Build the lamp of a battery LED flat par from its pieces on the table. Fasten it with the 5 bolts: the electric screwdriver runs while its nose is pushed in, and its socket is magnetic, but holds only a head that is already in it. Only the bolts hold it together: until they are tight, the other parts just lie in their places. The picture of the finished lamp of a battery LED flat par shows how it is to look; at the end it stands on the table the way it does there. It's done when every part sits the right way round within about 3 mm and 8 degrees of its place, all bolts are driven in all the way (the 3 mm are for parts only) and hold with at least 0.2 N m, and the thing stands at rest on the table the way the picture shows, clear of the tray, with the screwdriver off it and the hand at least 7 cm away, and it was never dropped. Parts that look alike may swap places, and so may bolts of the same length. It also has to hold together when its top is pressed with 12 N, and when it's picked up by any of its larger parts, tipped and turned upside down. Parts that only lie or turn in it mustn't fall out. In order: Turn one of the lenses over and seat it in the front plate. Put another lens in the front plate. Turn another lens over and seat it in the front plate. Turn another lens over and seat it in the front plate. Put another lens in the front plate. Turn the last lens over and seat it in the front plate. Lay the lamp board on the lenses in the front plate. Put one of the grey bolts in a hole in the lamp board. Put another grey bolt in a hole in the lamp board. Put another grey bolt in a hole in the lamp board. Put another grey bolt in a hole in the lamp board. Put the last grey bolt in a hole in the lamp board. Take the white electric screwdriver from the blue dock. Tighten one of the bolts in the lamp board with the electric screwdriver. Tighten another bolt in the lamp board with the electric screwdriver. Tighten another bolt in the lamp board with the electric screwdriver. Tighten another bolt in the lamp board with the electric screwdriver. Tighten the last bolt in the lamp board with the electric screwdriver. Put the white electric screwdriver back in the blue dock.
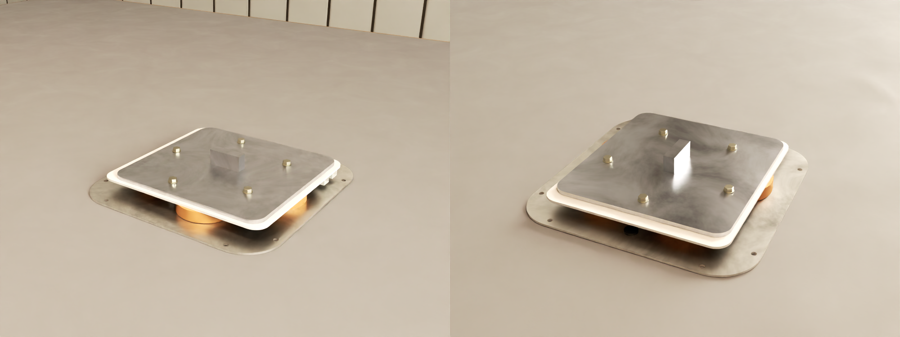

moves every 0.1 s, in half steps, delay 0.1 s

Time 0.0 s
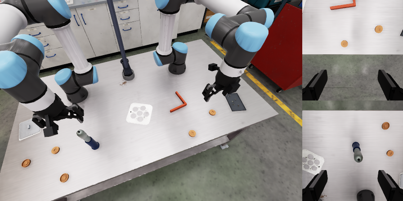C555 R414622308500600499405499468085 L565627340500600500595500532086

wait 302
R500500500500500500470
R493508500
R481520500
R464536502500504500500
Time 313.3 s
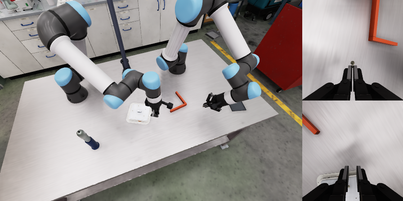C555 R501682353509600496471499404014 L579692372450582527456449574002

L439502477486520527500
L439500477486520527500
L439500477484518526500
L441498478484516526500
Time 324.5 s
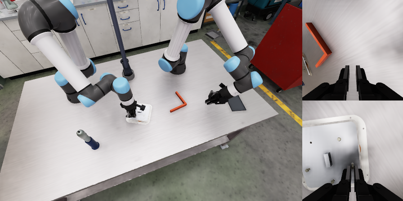C555 R464697360509600496471499404005 L588692379445583509579555471012

L542502519477528491500
L542500519480528490500
L541502520480528490500
L541500520480528490500
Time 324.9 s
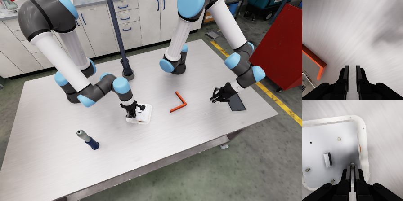C555 R464697360509600496471499404005 L597692383453588505573543447012

L542500519480528490500
L544500520483528490500
L543502521483530490500
L542500519483530490500
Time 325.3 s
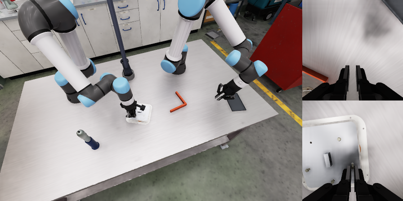C555 R464697360509600496471499404005 L607692388460592501562528427012

L542500519483530490500
L544500520484530488500
L548502522484530488500
L549502523486528489500
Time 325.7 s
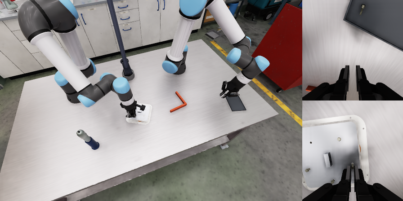C555 R464697360509600496471499404005 L616692392467594498545513411012

L553500525487526490500
L556500527488526488500
L554512526492520490500
L545528523496512495500
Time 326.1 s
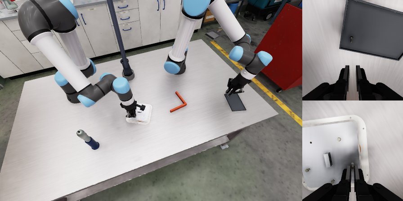C555 R464697360509600496471499404005 L628693398474596494526501404012

L528534515
L513532506
L502520501499500497500
L500510500
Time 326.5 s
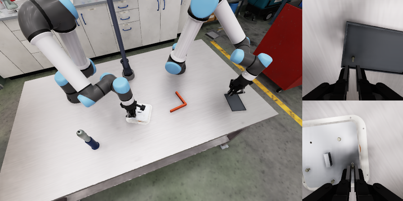C555 R464697360509600496471499404005 L633700401475597494523500403012

hold
L500500500
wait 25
R499500502
R497502501
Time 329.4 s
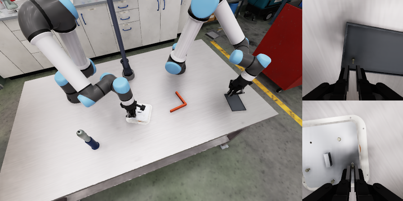C555 R464697360509600496471499404005 L633700401476597494523499403012

R497504501
hold
R500502500
hold
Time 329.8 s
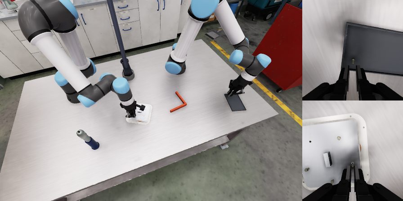C555 R463698360509600496471499404005 L633700401476597494523499403012

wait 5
R500502500
R500504500
R500504500
R500504500
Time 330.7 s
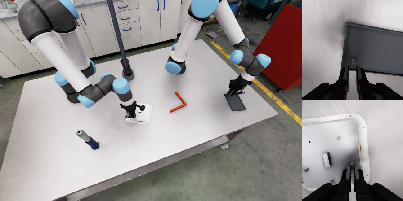C555 R463698360509600496471499404005 L633700401476597494523499403012

R500504500
R500504500
R500504500
R500504500
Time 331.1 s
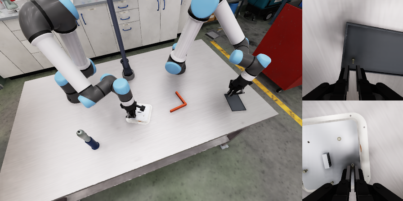C555 R463699360509600496471499404005 L633700401476597494523499403012

R500504500
hold
R500502500
R500502500
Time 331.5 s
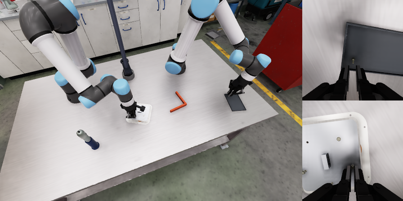C555 R463700360509600496471499404005 L633700401476597494523499403012

R500504500
hold
R500500500
hold
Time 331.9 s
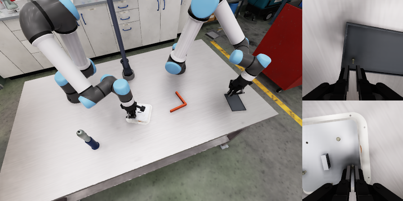C555 R464700360509600496471499404005 L633700401476597494523499403012

hold
hold
hold
hold
